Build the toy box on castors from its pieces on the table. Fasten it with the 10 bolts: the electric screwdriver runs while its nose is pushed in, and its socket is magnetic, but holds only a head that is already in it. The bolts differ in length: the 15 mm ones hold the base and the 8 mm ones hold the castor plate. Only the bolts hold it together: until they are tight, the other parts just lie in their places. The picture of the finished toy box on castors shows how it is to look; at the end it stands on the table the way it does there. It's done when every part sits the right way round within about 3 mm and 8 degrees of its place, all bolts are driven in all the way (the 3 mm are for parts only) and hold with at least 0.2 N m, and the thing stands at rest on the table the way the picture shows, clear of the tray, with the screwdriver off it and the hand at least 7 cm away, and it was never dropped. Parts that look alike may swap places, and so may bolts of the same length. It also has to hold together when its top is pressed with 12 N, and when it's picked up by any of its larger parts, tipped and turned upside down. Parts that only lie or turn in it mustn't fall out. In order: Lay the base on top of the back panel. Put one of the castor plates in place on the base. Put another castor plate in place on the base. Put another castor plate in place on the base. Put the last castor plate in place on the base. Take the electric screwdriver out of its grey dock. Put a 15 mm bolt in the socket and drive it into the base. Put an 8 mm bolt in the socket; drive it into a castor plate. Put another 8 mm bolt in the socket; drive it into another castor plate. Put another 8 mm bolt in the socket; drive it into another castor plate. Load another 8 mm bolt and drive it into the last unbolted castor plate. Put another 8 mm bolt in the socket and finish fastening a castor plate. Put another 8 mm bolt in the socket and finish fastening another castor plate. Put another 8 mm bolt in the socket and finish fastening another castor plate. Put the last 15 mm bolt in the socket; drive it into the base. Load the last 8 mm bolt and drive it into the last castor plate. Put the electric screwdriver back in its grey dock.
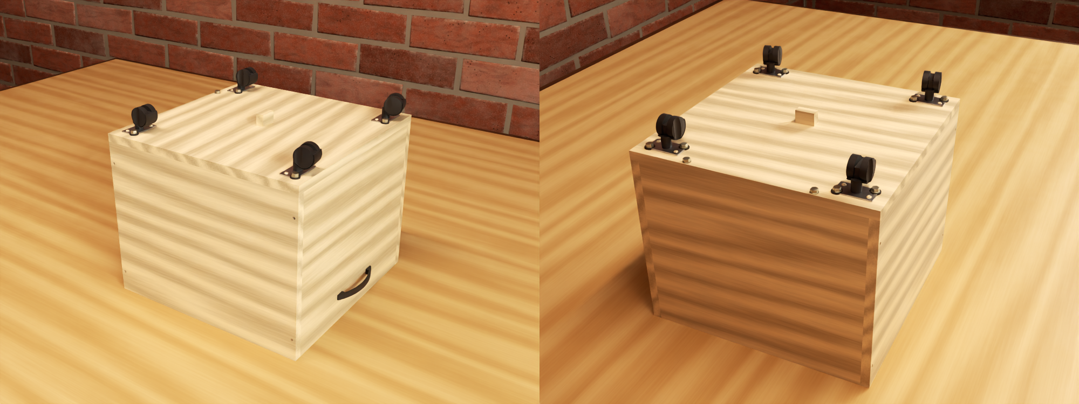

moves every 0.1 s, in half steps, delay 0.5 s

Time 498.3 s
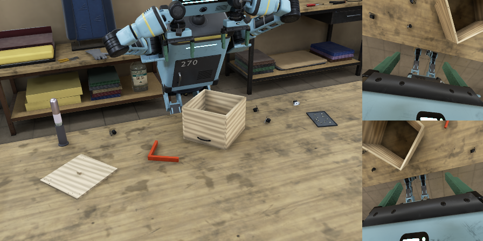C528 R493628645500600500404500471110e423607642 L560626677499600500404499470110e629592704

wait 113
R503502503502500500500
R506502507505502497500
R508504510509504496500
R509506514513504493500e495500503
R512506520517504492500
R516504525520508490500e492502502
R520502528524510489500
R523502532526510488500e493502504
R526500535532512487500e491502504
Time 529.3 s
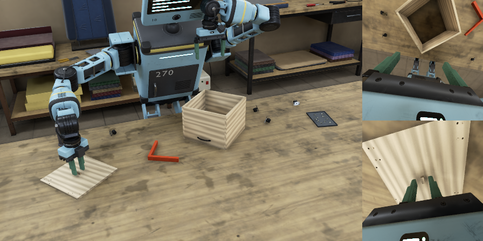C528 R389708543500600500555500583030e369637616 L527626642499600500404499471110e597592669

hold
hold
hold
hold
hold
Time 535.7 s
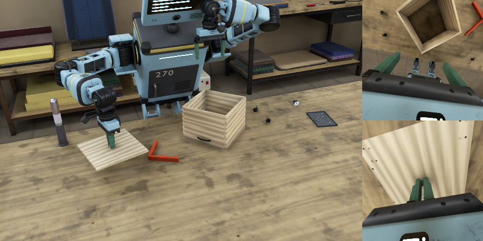C528 R427686557500600500435500576007e373628613 L527626642499600500404499471110e597592669

R568472522502434500500
R566468523500434498500e539482482
R565466525500436500500
R567464529500434500500
R571466526500434500500
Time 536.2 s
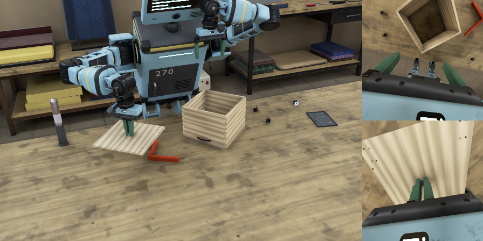C528 R445677564499600500403499522007e382624608 L527627642499600500404499471110e597592669

R570472524500434500500e552482485
R568470522500434500500
R562470522500440500500
R556476521500446500500
R546478517500456498500
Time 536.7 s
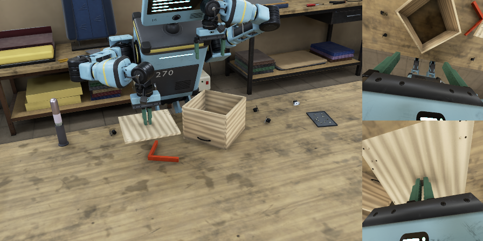C528 R463668571499600500408499461007e394620603 L527626642499600500404499471110e597592669

R533482513500468500500
R520488508500480500500
R509494504
R502498502500498500500
hold
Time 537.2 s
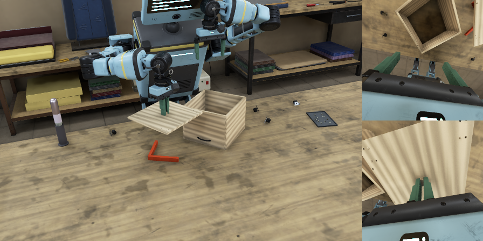C528 R479662577500600500442500419007e407617600 L527626642499600500404499471110e597592669

hold
hold
B500501500
B498504500
B496508500
R500498502 B494514500
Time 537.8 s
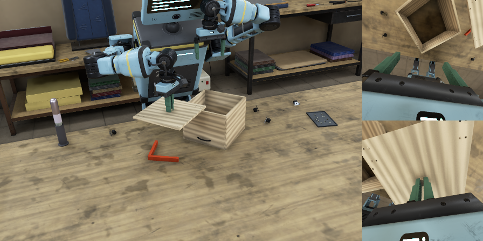C528 R482660578499600500450499414007e409617600 L527626642499600500404499471110e597592669

B492519501
B490523501
B488527501
B487530500
B485533500
B484535501
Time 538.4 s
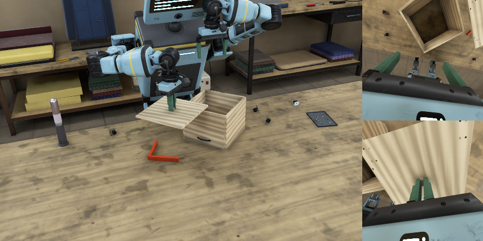C528 R486660582499600500450500414007e414617604 L532626646499600500404499471110e602592673

B484536501
B484537501
B484537501
B484536501
B485534501
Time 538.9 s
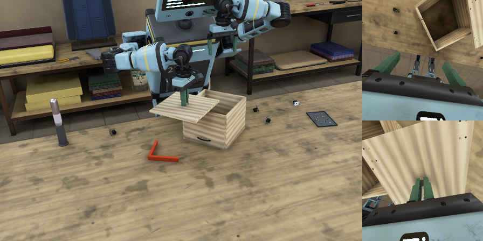C528 R501660594499600500450499414007e428617616 L546626658499600500404499471110e615592685

B486532500
B487530500
B488526501
B490522501
B492518500
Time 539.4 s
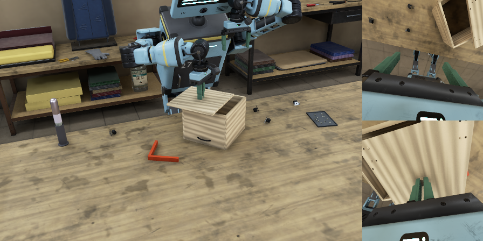C528 R518660608499600500450499413007e445617630 L563626672499600500404499470110e632592700

B494513500
B497508500
hold
hold
hold
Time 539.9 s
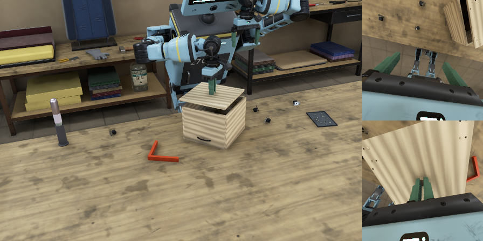C528 R529660618499600500450499413007e456617639 L574626682499600500405499470110e643592710

R500498500
hold
hold
hold
hold
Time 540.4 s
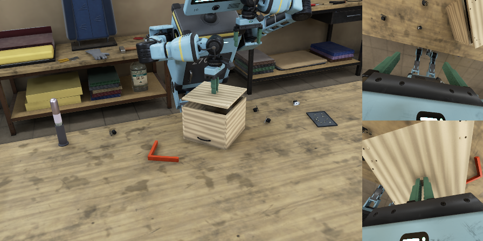C528 R531660619499600500450499413007e458617640 L575626683499600500405499470110e645592711

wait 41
R500500500
R498502498
R497508497500502500500
R498516498
R498524498
R498526498
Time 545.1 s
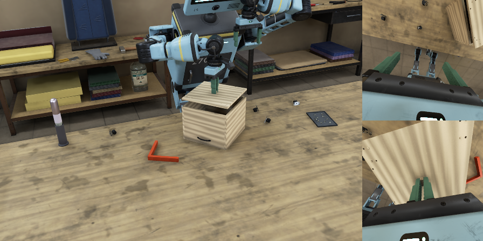C528 R531660619499600500450499413007e458617641 L576626683499600500405499470110e645592711

R498516500
hold
hold
hold
hold
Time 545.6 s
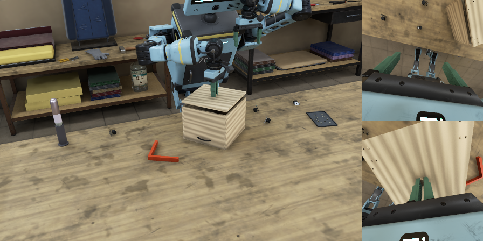C528 R530665618499600500449499414007e457619640 L576626683499600500405499470110e645592711

hold
R500500500
R502504500
R502506500
R502504500
R500504500
R500506500
R500506500
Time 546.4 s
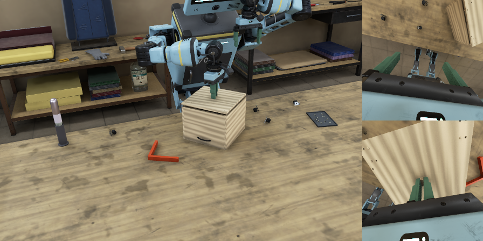C528 R530666618499600500449499414007e457620640 L576626683499600500405499470110e645592711

hold
R500502502
R498502500
R498502500
hold
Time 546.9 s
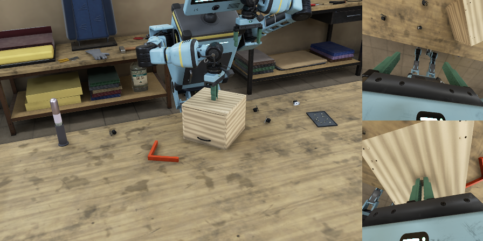C528 R530668618499600500449499414007e457621640 L576626683499600500405499470110e645592711

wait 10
R500504500500500500517
hold
hold
hold
hold
R500502502
hold
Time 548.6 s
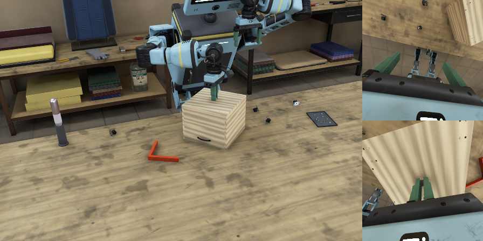C528 R530669618500600500449499414015e457621640 L576626683499600500405499470110e645592711

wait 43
R500494502 L505500493500500500460
R500478502 L514500481500500500460
R490462502500504500500 L528506468500500500460
R470456502500510500500 L538518455500500500460
R443460502500516500500e452478512 L541536452500500500460
R423468502500524500500 L536556458500500500471
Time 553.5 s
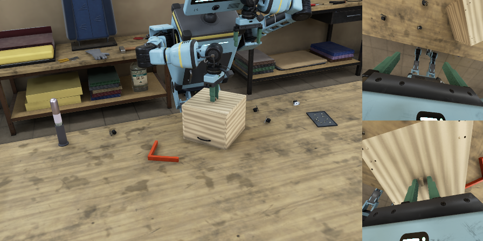C528 R530669618500600500449499414024e457621640 L576626683499600500405499470110e645592711

R411472505500528500500 L528576468
R407476505500530500500 L518590480
R407476505502530500500 L512594487e516542499
R407474505502530502500 L510596492
R407472505500530502500 L511594494
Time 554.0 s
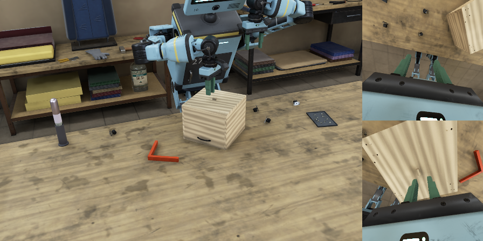C528 R522659619500600499442499419024e447616643 L584632673499600500405499470043e649600710

R407476505500530502500e433496543 L510592492
R409476507500528500500 L507590492e507542496
R414476508500528500500e442502543 L503592497
R420478507500526500500 L501590496
R426490508502524502500 L505600495e503548495
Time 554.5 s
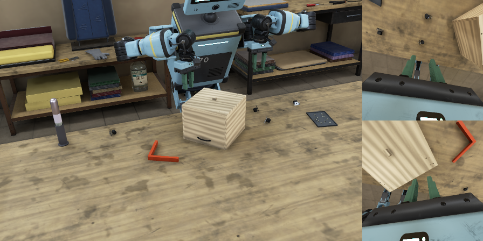C528 R496652620500600500421499438024e426616652 L589657668499600500405499470036e654613710

R441486502500520500500e467504529 L506584491
R455492501502514500500 L505574495e499536496
R472494502500508502500e487498515 L501560496
R486502501500504502500 L500550502
L502522498
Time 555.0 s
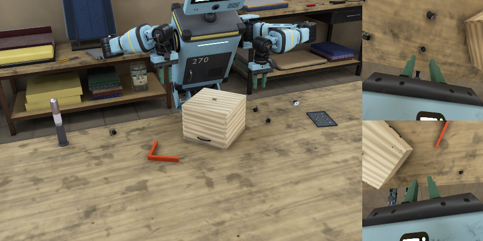C528 R473646622500600500408500461024e411617663 L590682667499600500405499470036e655625708

L500514502
hold
hold
hold
hold
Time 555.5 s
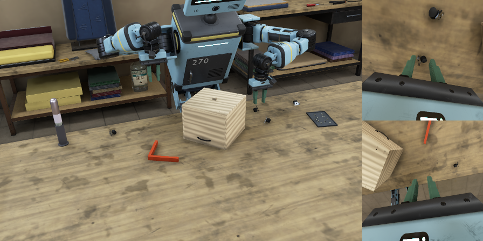C528 R464644622500600500405500470024e408617667 L591699666499600500405499470036e655632708

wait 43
L505500497500494498493
L515498495501484496500
L529496492503470493500
L541494489502458489500
L550492487501450485500
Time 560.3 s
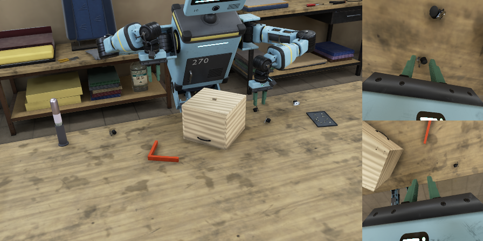C528 R464644622499600500405499470024e408617667 L591700666499600500405499470036e655632708

L560492485501442484500
L565490486498438482500e506486509
L565490488496438480500
L563490489496438480500
L563496489494438481500
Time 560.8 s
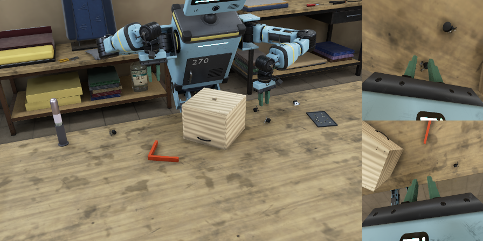C528 R464644622500600500405499470024e408617667 L600699663507600502418507443029e656631709

L565496486492440479500e503490503
L563494487489440478500
L563492487489440476500
L563494487487440476500
L561496487485446479500
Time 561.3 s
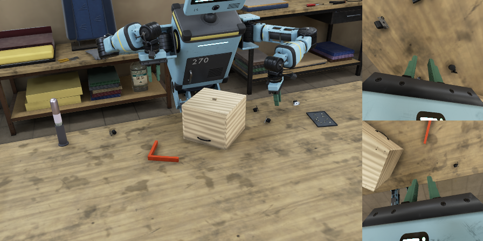C528 R464644622500600500405500470024e408617667 L617696660521597508466514407029e657629711

L555494488486452481500
L543496491488462482500e498494498
L529496492491472486500
L517498494494484491500
L508500498497494497500
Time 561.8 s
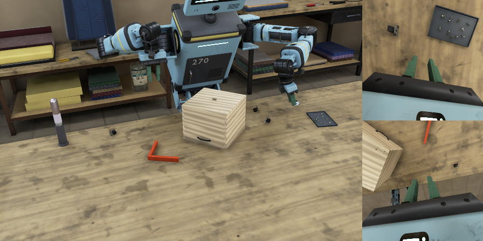C528 R464644622500600500405499470024e408617667 L634695656535593513523505403029e657628711

hold
hold
hold
hold
hold
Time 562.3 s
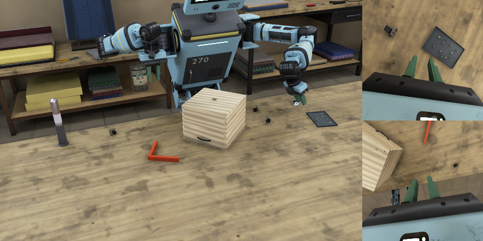C528 R464644622500600500405500470024e408617667 L642694654542590515545494411029e657628711

B498496500
B495491500
B491486500
L496498501 B488481499
B485476499
B483472500
R498500500 B481469500
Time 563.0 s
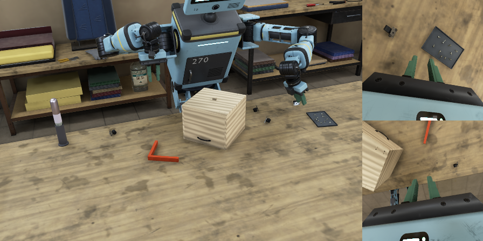C528 R463644623499600500405499470024e406617667 L640694655542590515545494411029e655628711

B480466499
B479464499
B478464499
B478464499
B479465500
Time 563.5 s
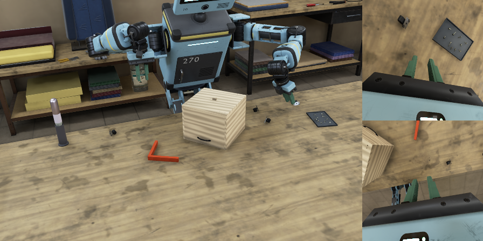C528 R447644627499600500405499470024e390617671 L624694658542590515544494411029e640628715

B480467500
B481469499
B483472499
B485476500
B488481500
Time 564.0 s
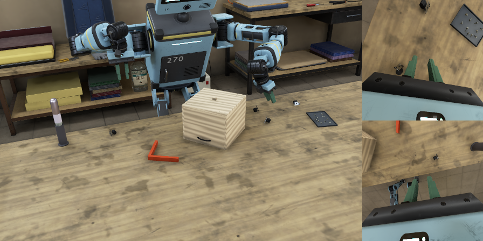C528 R424644633500600500405500470024e368617677 L602694664542590515544494410029e617628720

B491486500
B495491500
hold
hold
hold
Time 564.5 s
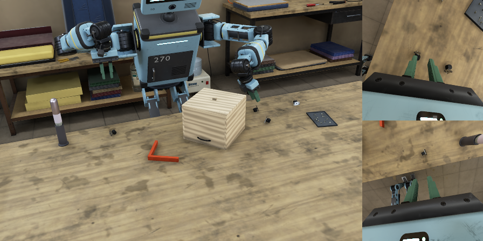C528 R408644637500600500404500470024e351617682 L585694668542590514544494410029e601628724

hold
hold
hold
hold
hold
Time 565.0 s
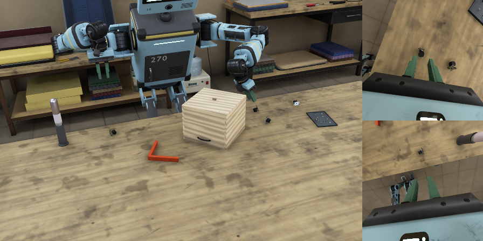C528 R406644637499600500404499470024e349617682 L583694668542590514544494410029e599628725

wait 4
L500504500
L500516502
L502526502500498500500
L502530502
L501528504
L498516502
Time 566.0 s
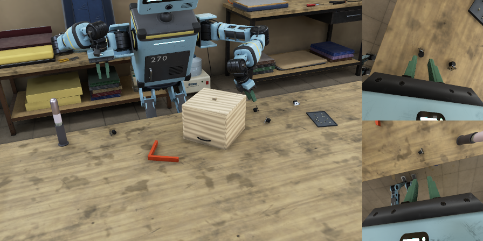C528 R405644637499600500404499470024e349617682 L583694668542590514544494410029e599628725

hold
hold
hold
hold
hold
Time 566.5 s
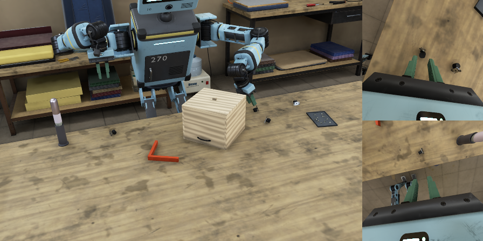C528 R406644637499600500404499470024e349617682 L583701669542590515545494411029e598631725

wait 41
L502502500
L506514501
L511528502498502500500
L513532503
L513530505
L511524504
L507516503
L504508499
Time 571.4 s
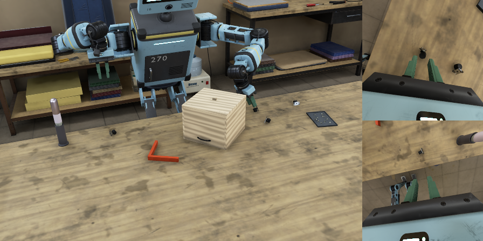C528 R405644637500600500404500470024e349617682 L584704669542590514544494411029e599633725

L502506502
hold
L500502500
L500502500
L500502500
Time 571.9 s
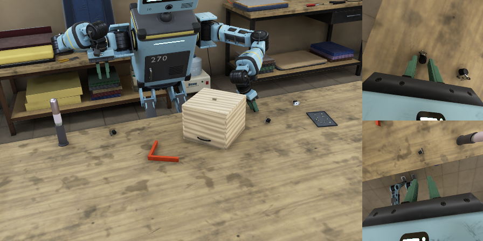C528 R405644637500600500404499470024e349617682 L587709670542590514544493410029e599635726

hold
hold
hold
hold
hold
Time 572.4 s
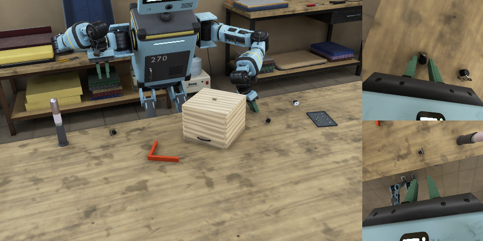C528 R405644637500600500404499470024e349617682 L587710670542590514544493410029e599636726

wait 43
L500500500500500500472
hold
hold
hold
hold
hold
hold
hold
hold
hold
hold
hold
hold
hold
hold
hold
hold
hold
hold
hold
hold
hold
hold
L500494500
L500478500e502482500
L500462498500504500500
L499454494502518500500
L496454493504534501500
L496458491506550501500
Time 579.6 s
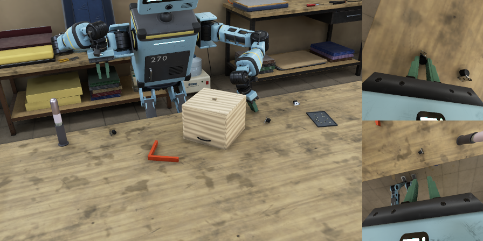C528 R405644637500600500404499470024e349617682 L587710670542590514544493410018e599636726

L496458489508560500500
L495458487507564496500e510470518
L495460487509566494500
L493460487510566492500
L492460490510564490500
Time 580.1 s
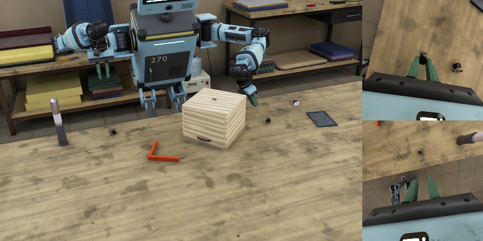C528 R405644637500600500404499470024e349617682 L586699669543590507527495404018e601629729

L494458489509562486500e508472521
L494458489509564484500
L493458487510564481500
L494462489512562479500
L493458485509560476500e504474518
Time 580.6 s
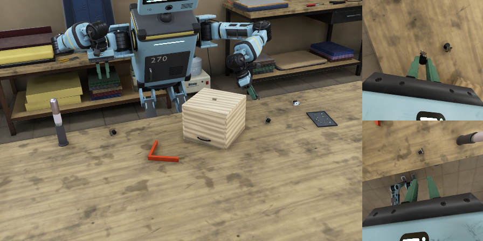C528 R405644637500600500404500470024e349617682 L585688665546588487466504406018e604623734

L491460486509558474500
L487460486510558471500
L486462484510558469500
L486470484511556467500e500480508
L486472483509554463500
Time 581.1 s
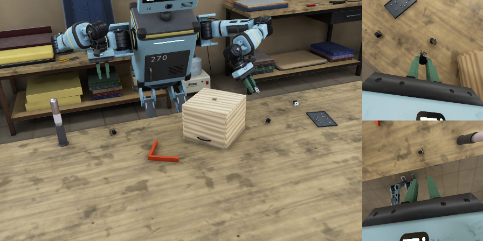C528 R406644637500600500404500470024e349617682 L583677662547582467422521442018e605616739

L481474479508554461500
L477478478510552459500e493480495
L477478476509550457500
L475480477507550458500
L474484475507548456500e496504491
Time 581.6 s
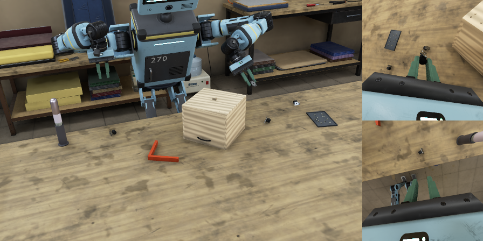C528 R406644637500600500404499470024e349617682 L580667658546572448414550491018e606611741

L472488473506544452500
L470492474506542450500
L469492472505542448500e489502478
L467494470505540448500
L467498470505536446500e486506470
